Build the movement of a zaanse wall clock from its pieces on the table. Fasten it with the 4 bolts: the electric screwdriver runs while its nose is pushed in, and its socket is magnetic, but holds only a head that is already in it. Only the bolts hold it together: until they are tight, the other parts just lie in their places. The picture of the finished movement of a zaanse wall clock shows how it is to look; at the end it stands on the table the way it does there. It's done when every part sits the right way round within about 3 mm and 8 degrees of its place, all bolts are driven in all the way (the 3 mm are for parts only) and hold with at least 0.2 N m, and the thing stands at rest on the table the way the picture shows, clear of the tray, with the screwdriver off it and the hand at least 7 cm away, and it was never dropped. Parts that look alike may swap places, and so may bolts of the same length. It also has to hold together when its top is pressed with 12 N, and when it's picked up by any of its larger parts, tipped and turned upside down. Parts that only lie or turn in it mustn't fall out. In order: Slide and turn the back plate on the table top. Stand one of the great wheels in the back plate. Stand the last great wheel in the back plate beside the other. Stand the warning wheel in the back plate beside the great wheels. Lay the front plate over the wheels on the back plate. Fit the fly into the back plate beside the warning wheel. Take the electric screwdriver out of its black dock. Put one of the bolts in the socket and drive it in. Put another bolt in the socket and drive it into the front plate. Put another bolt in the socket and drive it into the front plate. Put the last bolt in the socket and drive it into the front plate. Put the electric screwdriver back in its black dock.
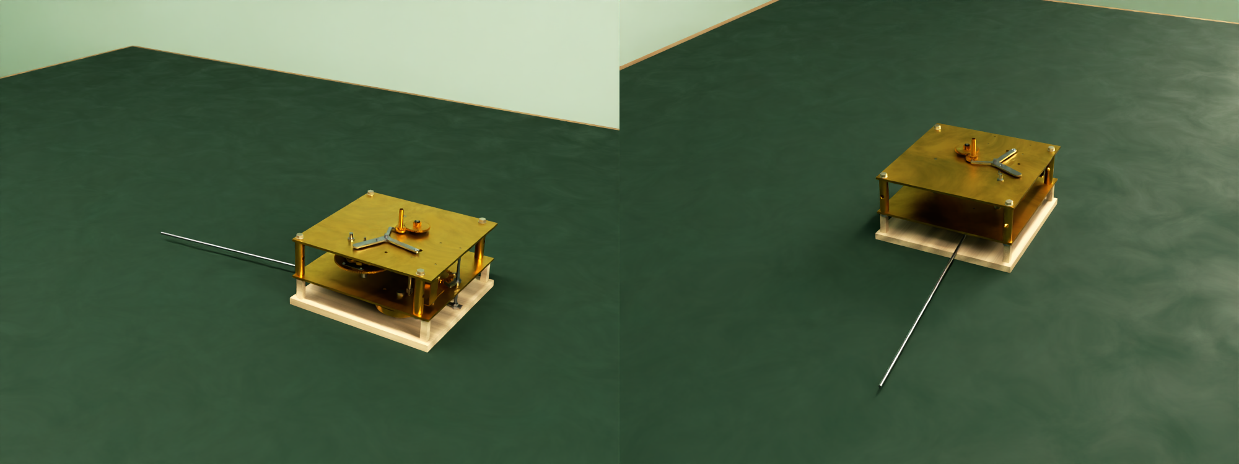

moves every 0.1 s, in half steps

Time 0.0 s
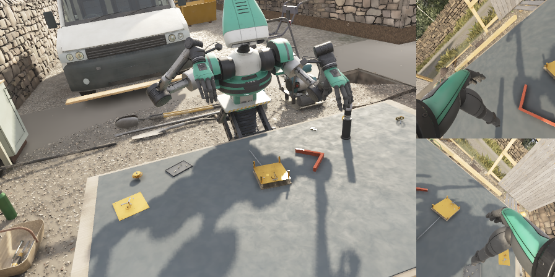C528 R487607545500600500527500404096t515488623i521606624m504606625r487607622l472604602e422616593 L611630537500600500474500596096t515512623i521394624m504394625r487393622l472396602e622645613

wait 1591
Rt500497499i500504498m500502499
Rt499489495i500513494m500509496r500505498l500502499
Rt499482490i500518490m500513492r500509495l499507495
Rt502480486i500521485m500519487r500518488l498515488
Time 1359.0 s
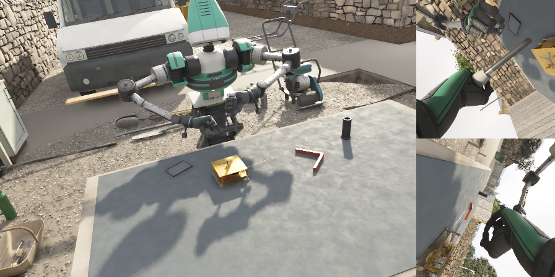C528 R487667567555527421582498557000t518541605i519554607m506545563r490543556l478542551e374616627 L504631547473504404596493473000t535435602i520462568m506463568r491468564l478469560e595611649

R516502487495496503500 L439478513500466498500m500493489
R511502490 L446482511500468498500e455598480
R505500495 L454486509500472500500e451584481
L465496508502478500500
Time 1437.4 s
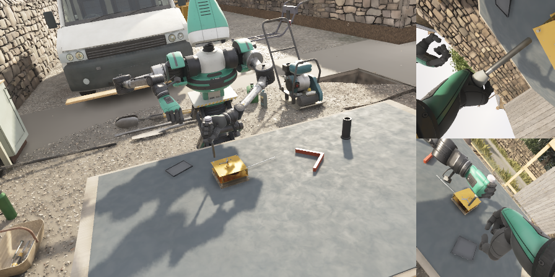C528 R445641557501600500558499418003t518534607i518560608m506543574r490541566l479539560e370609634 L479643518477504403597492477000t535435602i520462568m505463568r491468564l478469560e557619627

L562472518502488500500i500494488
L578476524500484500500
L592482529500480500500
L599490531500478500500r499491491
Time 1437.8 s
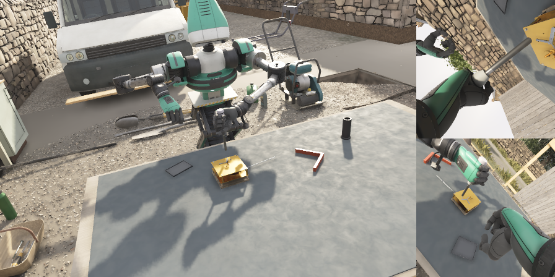C528 R445641557501600500558499418003t518534607i518560608m506543574r490541566l479539560e370609634 L496639523489504401599493489000t535434602i520462568m505463568r491468564l478469560e573621633

L602492530500478500500
L602490530500478500500t499496497m501494489
L602490530502478500500
L602492530502478500500
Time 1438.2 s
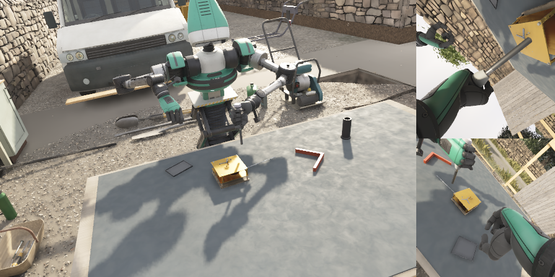C528 R445641557501600500558499418003t518534607i518560608m506543574r490541566l479539560e370609634 L517638529504504400600493504000t535434601i520462568m506463568r491468564l478469560e587628645

L604492530500478500500r498490491e549532560
L606492531500478500500
L608494529502478500500i501494488m500493489
L608492529502478500500
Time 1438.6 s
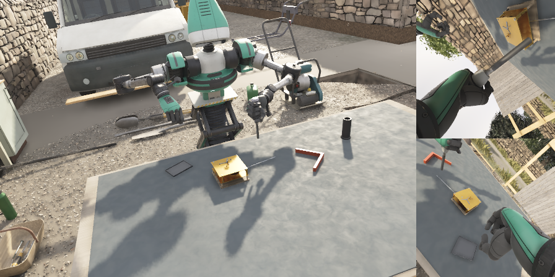C528 R445641557501600500558499418003t518534607i518560608m506543574r490541566l479539560e370609634 L540637536519504402598492519000t535434601i520462568m506463568r490468564l478469560e597633657

L608494529500476500500
L608492531500476500500t499496498
L606492529500476500500r499490491
L604490528502478500500m499494489
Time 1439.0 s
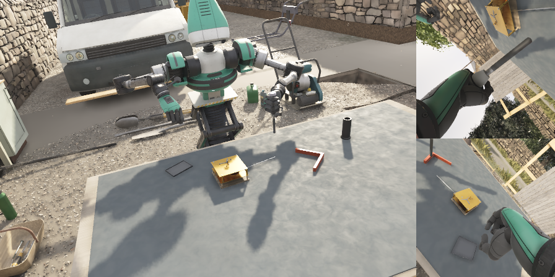C528 R445641557501600500558499418003t518534607i518560608m506543574r490541566l479539560e370609634 L562635542535504406594492534000t535435602i520462568m506463568r491468564l478469560e604634670

L604490528502478500500
L604490528500478500500
L606492529500476500500
L606494529500476500500
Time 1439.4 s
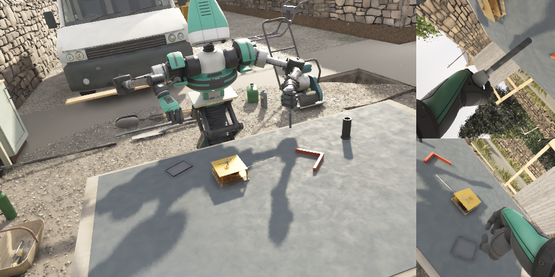C528 R445641557501600500558499418003t518534607i518560608m506543574r490541566l479539560e370609634 L584634549549504413587492549000t535435602i520462568m505464568r491468564l478469560e608632680

L606494529502478500500
L606494529502478500500
L607488527500476500500
L605488527500476500500r500490491
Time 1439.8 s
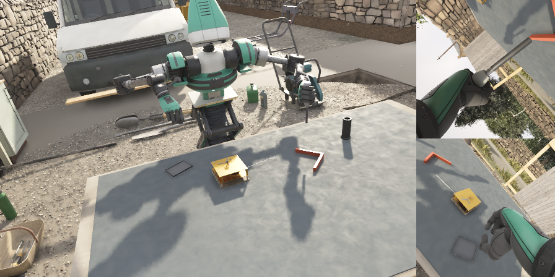C528 R445641557500600500558499418003t518534607i518560608m506543574r490541566l479539560e370609634 L606632555562504422578492562000t535435602i520462568m505464568r491468564l478469560e611629689

L604490528502478500500t498496498m500493489
L604494530502478500500
L604492530500478500500
L604492530500478500500t499496497
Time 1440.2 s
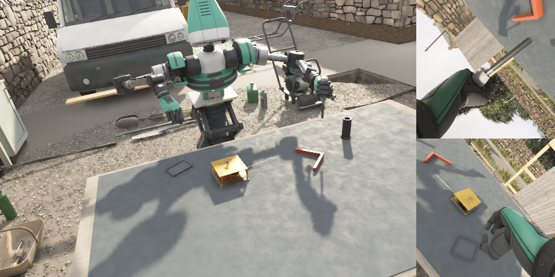C528 R445641557500600500558499418003t518534607i518560608m506543574r490541566l479539560e370609634 L628631561573504432568492573000t535435602i520462568m505463568r491468564l478469560e612625695

L606490529500476500500
L607492527502476500500r499490491
L603496524502478500500i502494489
L593498524500482500500
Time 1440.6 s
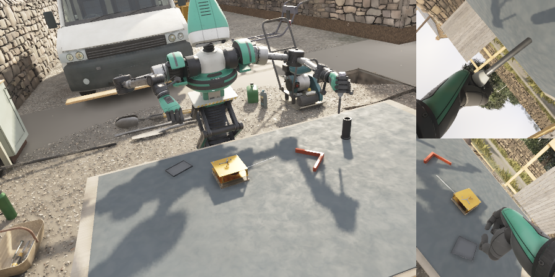C528 R445641557500600500558499418003t518534607i518560608m506543574r490541566l479539560e370609634 L650630567583504444556491582000t535435602i520462568m505463568r491468564l478469560e613623697

L575508521500484500500
L556514516500488500500
L532520510502492500500m501493489
L515522506i501494488r498490491
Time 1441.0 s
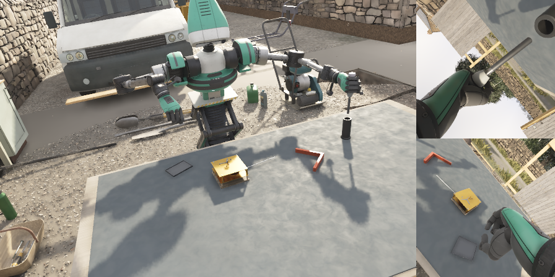C528 R445641557500600500558499418003t518534607i518560608m506543574r490541566l479539560e370609634 L661633570587504450550491586000t535435602i520462568m506463568r491468564l478469560e612624697

L505518505500498502500
L500510502
L500504502
Lm500493489
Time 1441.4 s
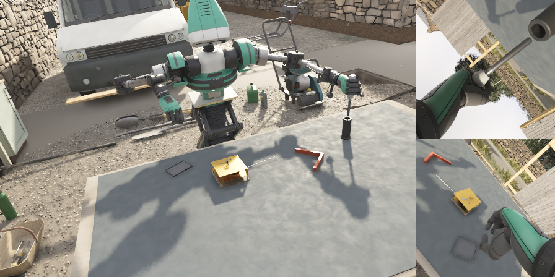C528 R445641557500600500558499418003t518534607i518560608m506543574r490541566l479539560e370609634 L661635570587504450550492586000t535435602i520462568m506463568r491468564l478469560e612626697

hold
hold
Li500494488
Lm499493489r499490491
hold
hold
hold
Ll500489488
hold
hold
hold
hold
Li501494489
Lm500493489r500490491
Ll500490488
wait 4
L498502501r499490491
L498508501l499490488
L496520501m501493489
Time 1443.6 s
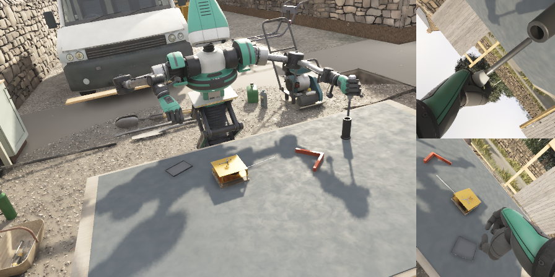C528 R445641557500600500558499418003t518534607i518560608m506543574r490541566l479539560e370609633 L661636571587504450550492586000t535435602i520462568m505463568r491468564l478469560e612627697

L498530500
L498544500
L500554500r498490491
L498568500500500502500i502494488
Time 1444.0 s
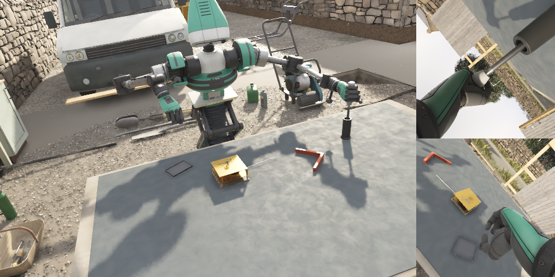C528 R445641557500600500558499418003t518534607i518560608m506543574r490541566l479539560e370609634 L661645570587504450550492586000t535435602i520462568m506463568r491468564l478469560e610633696

L500574500
L500572502m500494489
L500562502t498497498
L498546501
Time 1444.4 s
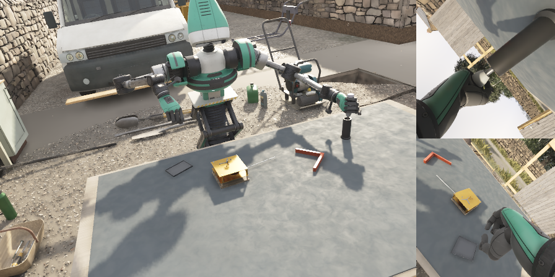C528 R445641557500600500558499418003t518534607i518560608m506543574r490541566l479539560e370609633 L661660570587505450550492586000t535435602i520462568m506464568r491468564l478469560e605645694

L498530501i501494488m499493489
L500516502
L498510500r499490491
L500504498
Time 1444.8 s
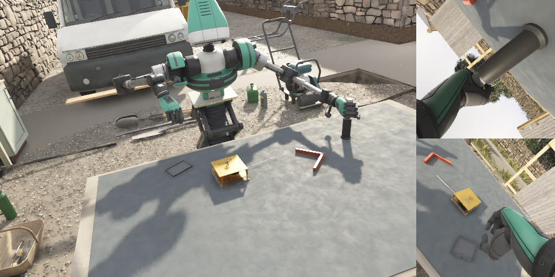C528 R445641557500600500558499418003t518534607i518560608m506543574r490541566l479539560e370609633 L660664571587505450550492586000t535435602i520462568m505464568r490468564l478469560e602648694

hold
L500502498500498500500t499496498i501494489
hold
hold
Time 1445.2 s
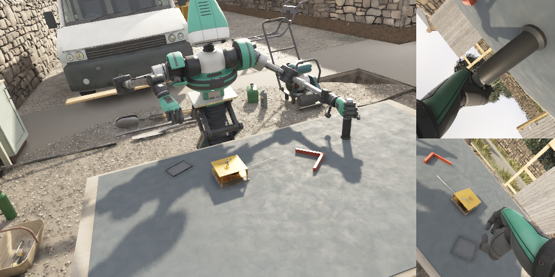C528 R445641557500600500558499418003t518534607i518560608m506543574r490541566l479539560e370609633 L660664571587505450550492586000t535435602i520462568m505464568r491468564l478469560e602648694

L501500496l500490488
Lt499496497m500493489
Lt499500500i500499499m500499498r500497497l500494494
Lt499509508i500503516m500501504r500498500l499495495
Lt497530521i501489544m500490532r499498516l501499502
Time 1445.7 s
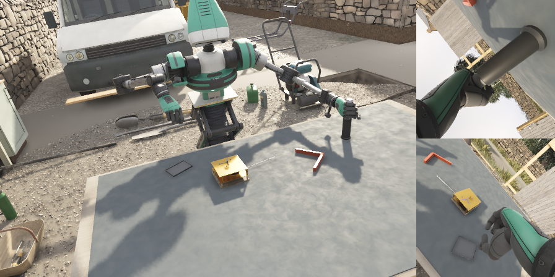C528 R445641557500600500558499418003t518534607i518560608m506543574r490541566l479539560e370609633 L660664571587505450550492586000t535443608i520465577m505464572r491468566l477469562e603648694

Lt486558522i502454556m499465551r497474549l499493528
Lt482561511i504433539m498433547r496443555l496464546
R502500500 Lt487537502i500448511r498434536l495432535
Lt494520496i499474496m500472504l495436510
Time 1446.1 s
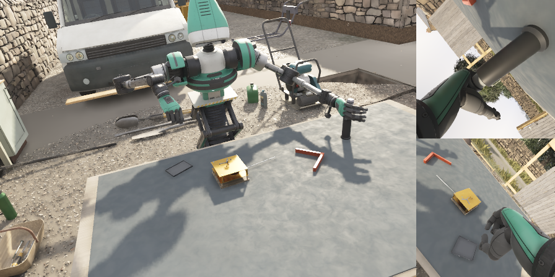C528 R445641557500600500558499418003t518534607i518560608m506543574r490541566l479539560e370609634 L660664570587505451550492587087t519503626i522401626m504401626r487409624l473417610e602648693

Lt495513496m500488499
Lt496508497r500489498
Lt498504499l500496498
hold
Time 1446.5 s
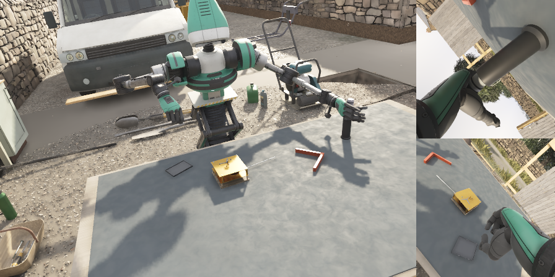C528 R445641557500600500558499418003t518534607i518560608m506543574r490541566l479539560e370609634 L660664570587505451549492587096t515513623i521395624m504394626r488394622l472396603e602649693

L500500502
L495500505t500499500
L485498511
L471498517
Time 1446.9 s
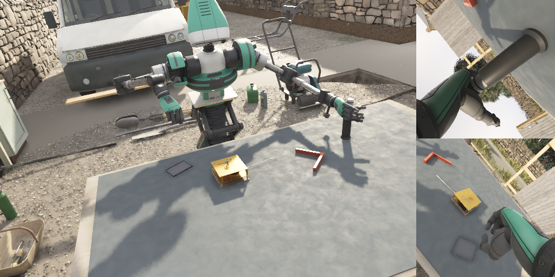C528 R445641557500600500558499418003t518534607i518560608m506543574r490541566l479539560e370609634 L658664572587505451549492587096t515512623i521395624m504394626r488393622l472395602e602649695

L453496529
L439494538
L430494542
L426496541
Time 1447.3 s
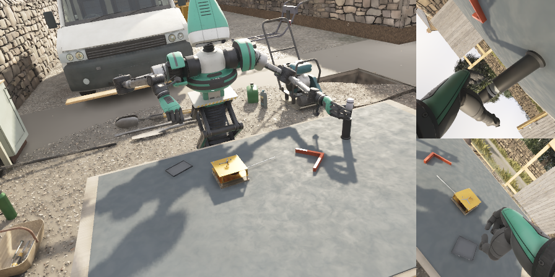C528 R445641557500600500558499418003t518534607i518560608m506543574r490541566l479539560e370609634 L646663579587505451550492587096t515512623i521395624m504394626r488393622l472395602e601650705

L436496533
L452498525
L474498514
hold
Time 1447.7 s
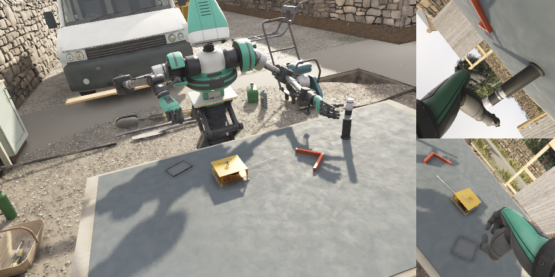C528 R445641557500600500558499418003t518534607i518560608m506543574r490541566l479539560e370609634 L637663584587505451549492587096t515512623i521395624m504394626r488393622l472395602e599652712

L498498501
hold
hold
L500500500
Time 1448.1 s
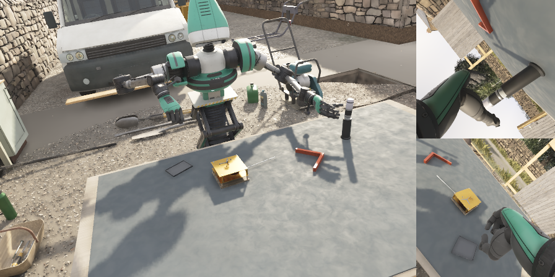C528 R445641557500600500558499418003t518534607i518560608m506543574r490541566l479539560e370609634 L637663584587505451549492587096t515512623i521395624m504394626r488393622l472395602e599652712

hold
hold
hold
hold
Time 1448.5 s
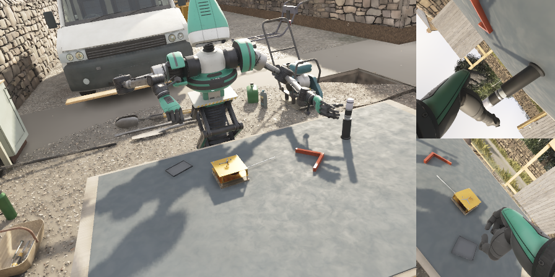C528 R445641557500600500558499418003t518534607i518560608m506543574r490541566l479539560e370609634 L637663584587505451549492587096t515512623i521395624m504394626r488393622l472395602e599652712

done
